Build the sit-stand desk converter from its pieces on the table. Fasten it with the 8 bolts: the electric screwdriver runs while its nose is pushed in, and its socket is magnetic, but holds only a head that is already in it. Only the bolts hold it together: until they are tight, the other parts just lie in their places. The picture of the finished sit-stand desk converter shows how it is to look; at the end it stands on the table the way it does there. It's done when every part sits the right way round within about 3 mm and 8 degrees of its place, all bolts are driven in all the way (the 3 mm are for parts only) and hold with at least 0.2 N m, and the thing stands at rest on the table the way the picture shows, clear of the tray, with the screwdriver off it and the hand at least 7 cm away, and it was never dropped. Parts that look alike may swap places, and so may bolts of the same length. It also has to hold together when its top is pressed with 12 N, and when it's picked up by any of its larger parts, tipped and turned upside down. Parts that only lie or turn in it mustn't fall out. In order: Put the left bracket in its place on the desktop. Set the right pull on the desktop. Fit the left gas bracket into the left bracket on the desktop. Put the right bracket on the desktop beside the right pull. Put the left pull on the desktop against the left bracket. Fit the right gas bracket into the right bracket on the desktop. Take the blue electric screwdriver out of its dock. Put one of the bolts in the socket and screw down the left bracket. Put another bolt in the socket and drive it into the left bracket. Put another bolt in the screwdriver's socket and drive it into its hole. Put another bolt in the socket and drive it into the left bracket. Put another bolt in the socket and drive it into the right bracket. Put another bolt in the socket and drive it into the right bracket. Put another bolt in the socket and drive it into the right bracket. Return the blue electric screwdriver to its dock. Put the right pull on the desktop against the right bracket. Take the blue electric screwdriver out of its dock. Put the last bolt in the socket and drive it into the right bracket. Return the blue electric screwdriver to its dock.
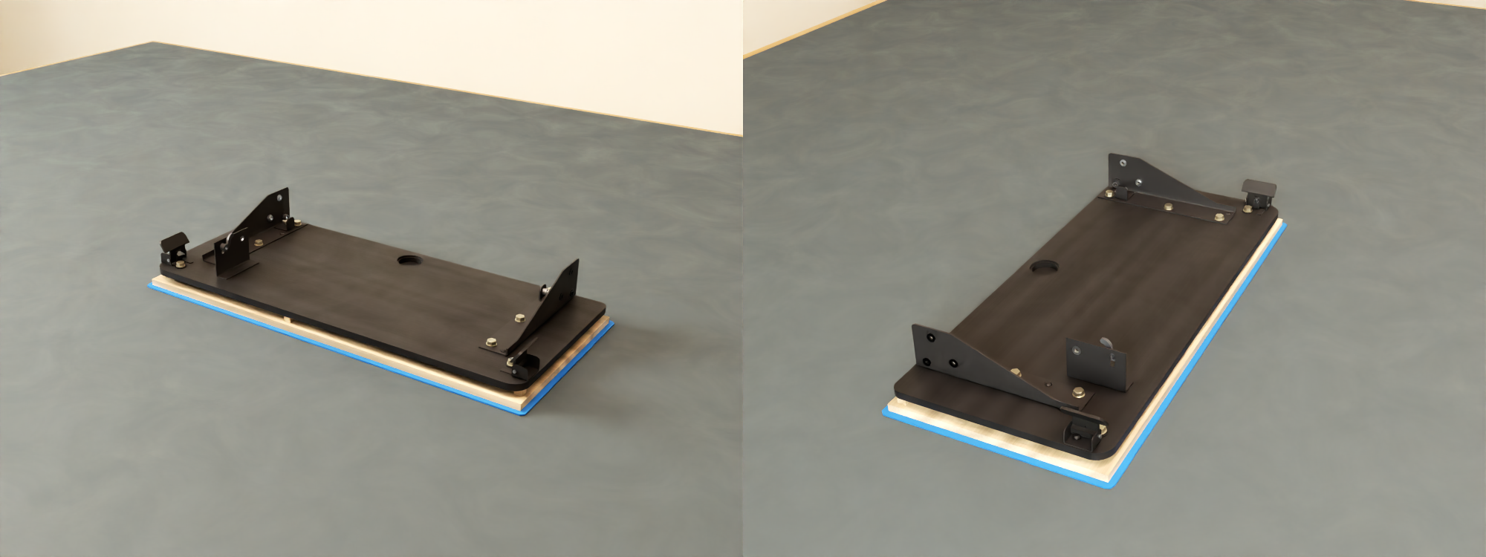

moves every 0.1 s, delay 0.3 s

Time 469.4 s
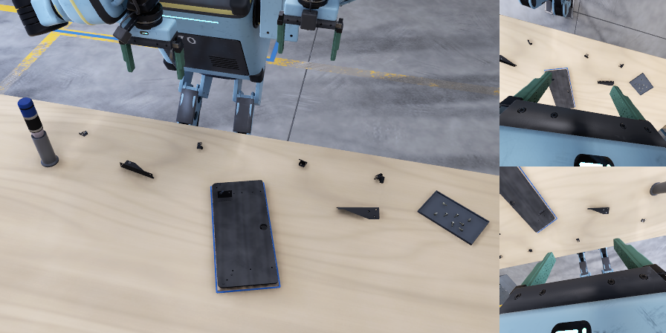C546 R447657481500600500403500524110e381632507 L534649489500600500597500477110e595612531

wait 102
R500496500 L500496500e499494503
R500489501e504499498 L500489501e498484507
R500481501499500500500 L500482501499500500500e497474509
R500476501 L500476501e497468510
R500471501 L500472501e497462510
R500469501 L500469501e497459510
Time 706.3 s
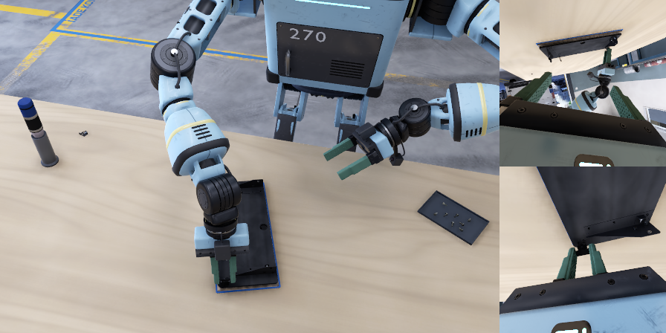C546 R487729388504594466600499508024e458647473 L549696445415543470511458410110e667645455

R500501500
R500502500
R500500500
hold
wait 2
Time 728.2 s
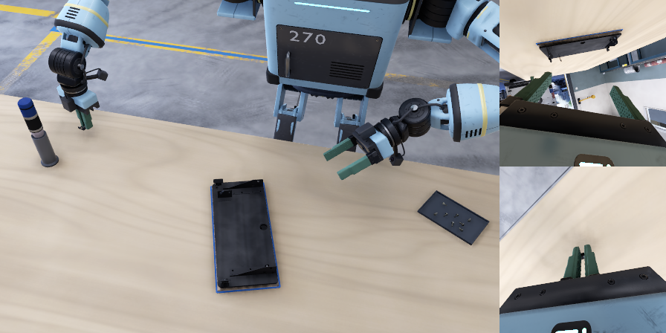C546 R382728517500600500582500443009e413632574 L549696445415543470511458410110e668646455

R532480483500471500500e502501504
R535484482500470500500
R537487482499469500500
R537489481499467500500
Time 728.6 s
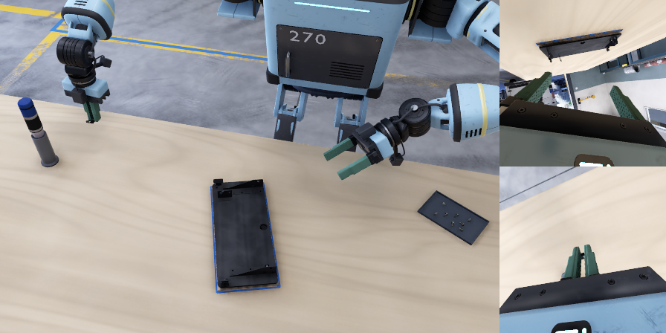C546 R393717511499600499596501472009e415631579 L549696445415543470511458410110e668646455

R537491480500467499500
R538491479500468500500
R539492480500468500500
R538494483500468500500
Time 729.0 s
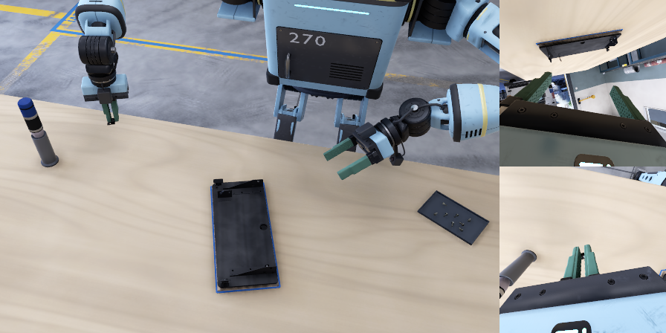C546 R409711503499600498598501521009e415631578 L549696445415543470511458410110e668646455

R537496483499467500500
R537498483499467500500
R537499482500468501500
R536500481500468501500e495502467
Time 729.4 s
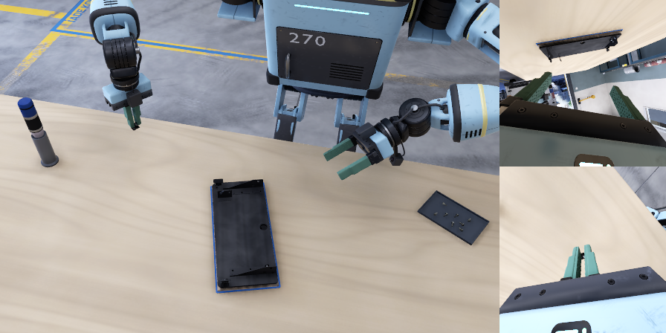C546 R428708494500600497571502570009e411632568 L549696445415543470511458410110e668646455

R535500481499468500500
R535501481499468500500e498501463
R535503482500468501500
R535500481499468501500
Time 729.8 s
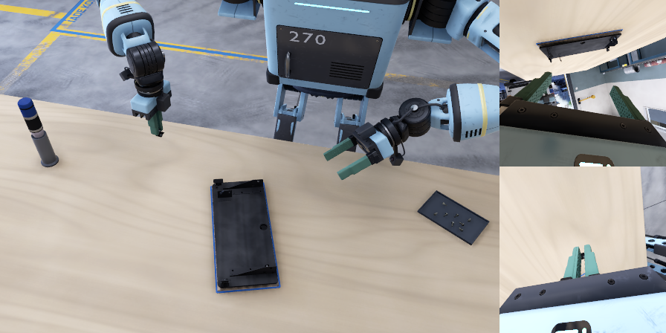C546 R444708485500600496529504596009e409633554 L549696445415542470511458410110e668645455

R536502482499468501500
R536502481499468501500
R537503481499468501500e510502454
R537503480499468501500
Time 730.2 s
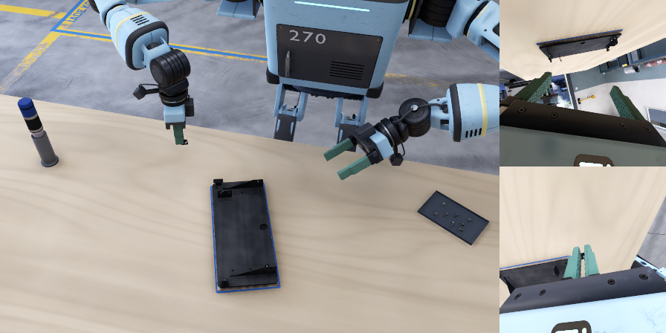C546 R459709477500600496479504598009e410635536 L549696445415543470511458410110e668646455

R537503480499468502500
R537503480499468502500
R537505480500468502500
R537507481500468501500e525502459
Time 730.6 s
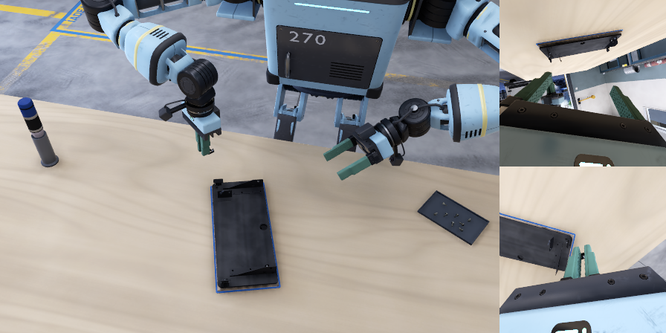C546 R474710469500600495440504580009e413636520 L549696445415543470511458410110e668646455

R537510482499468501500
R535513483499470501500
R532515485499473502500
R526516487499477501500
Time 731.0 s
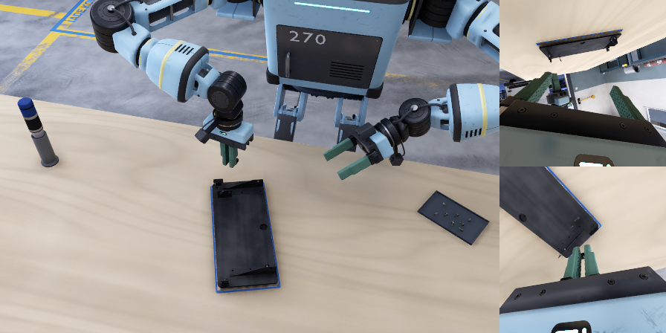C546 R490712461500600494409502541009e423638501 L549696445415543470511458410110e668646455

R519515490499482501500
R512511494500488501500
R507506497500493500500
R503503499
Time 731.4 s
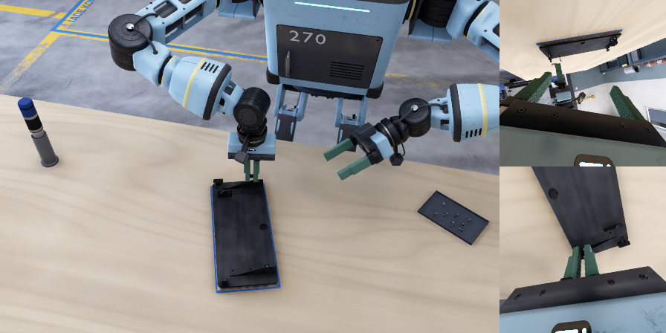C546 R503719454500600493400500503009e434641488 L549696445415543470511458410110e668646455

hold
hold
hold
hold
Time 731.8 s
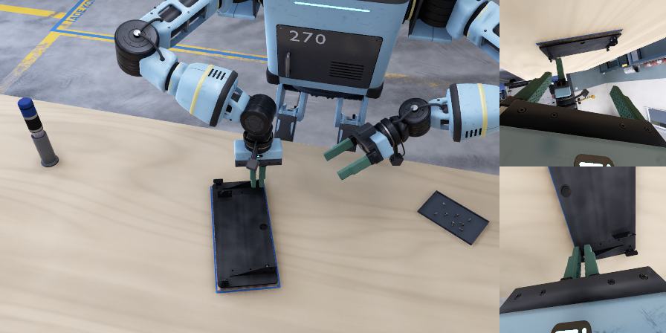C546 R506722453500600493400500494009e438643485 L549696445415543470511458410110e668646455

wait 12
R500501500
R500503500
R500507500
R500512500500500501500
R499515501
R499515503
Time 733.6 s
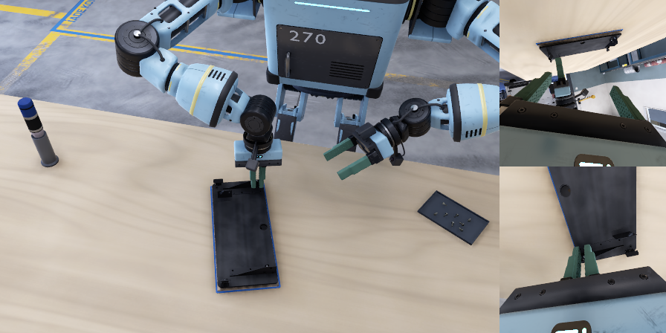C546 R506723453500600493400500494009e438643485 L549696445415543470511458410110e668646455

R499512503
R500507503
R500503503
hold
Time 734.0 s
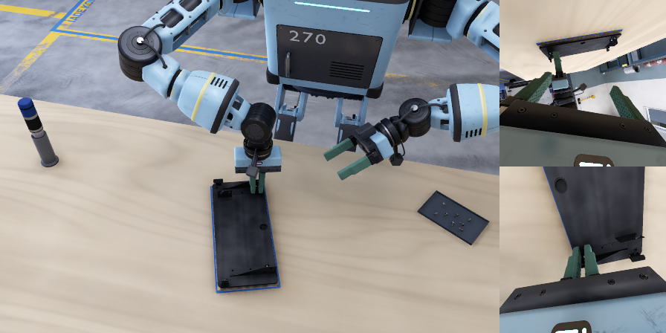C546 R505729454499600493400499494009e439646485 L549696445415543470511458410110e668646455

hold
hold
hold
hold
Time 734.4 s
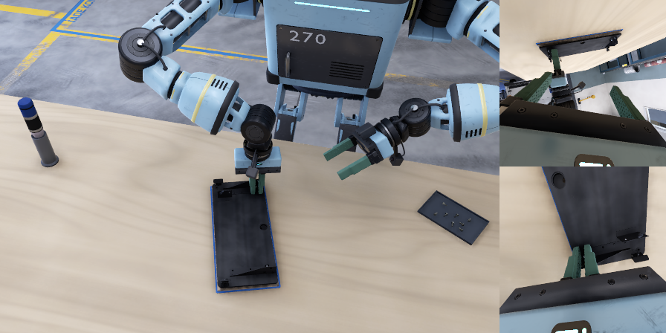C546 R505730455499600493400499494009e439648485 L549696445415543470511458410110e668646455

hold
hold
hold
hold
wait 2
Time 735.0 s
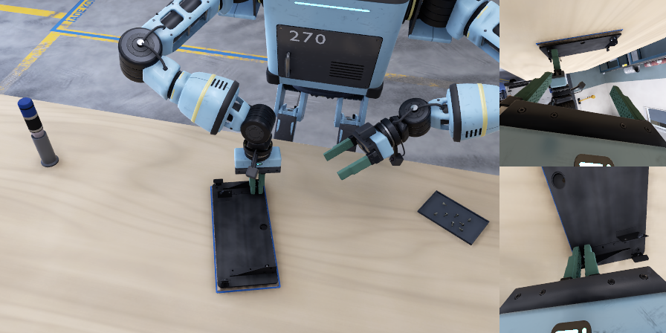C546 R505730455499600493400499494009e439647485 L549696445415543470511458410110e668646455

hold
hold
hold
hold
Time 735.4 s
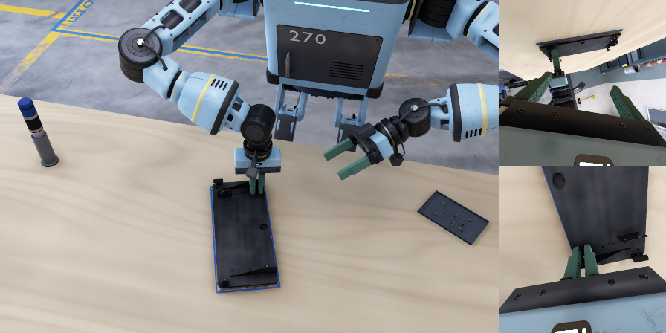C546 R505730455499600493400499494009e439647485 L549696445415543470511458410110e668646455

hold
R500501500
hold
R500501500
R500501500
hold
R500501500
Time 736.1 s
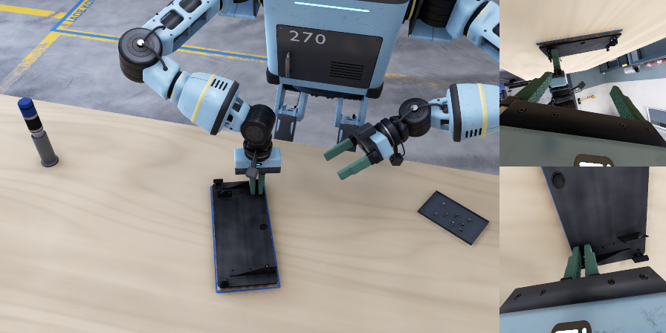C546 R505731455499600493400499494009e439648485 L549696445415543470511458410110e668646455

hold
R500501500
R500501500
R499501500
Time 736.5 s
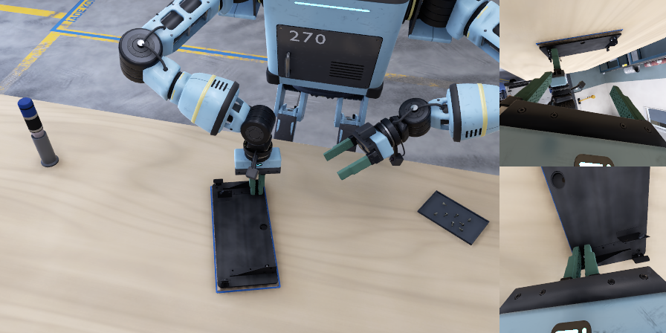C546 R505731454499600493400499494009e439648485 L549696445415543470511458410110e668646455

Re501497498
hold
R500500500
hold
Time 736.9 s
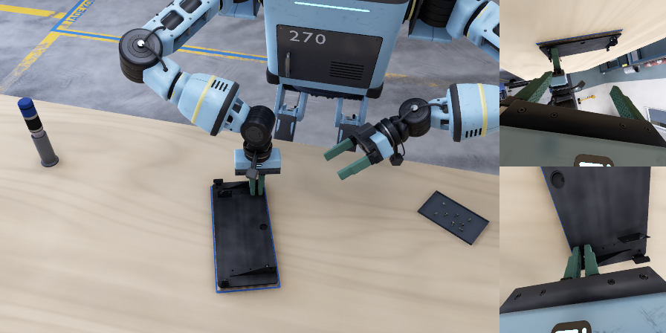C546 R505731454499600493400499494009e439648485 L549696445415543470511458410110e668646455

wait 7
R500501500
hold
hold
hold
hold
R499501500
hold
hold
R500501500
hold
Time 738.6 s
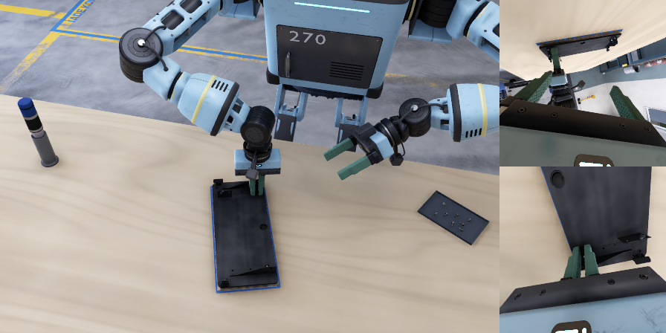C546 R505732455499600493400499494009e439647485 L549696445415543470511458410110e668646455

hold
hold
hold
Re497517508
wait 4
